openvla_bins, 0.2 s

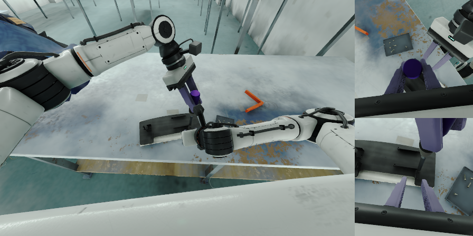R 62 62 533, -12 3 99, 98 -16 12, 40. L 73 -50 461, 45 68 57, -44 73 -53, 37. Base. Head -6 54. Camera 533, 0 -59 -81

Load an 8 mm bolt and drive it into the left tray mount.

130 128 133 128 128 128 21 128 128 128 128 128 128 54 128 128 128 128 128
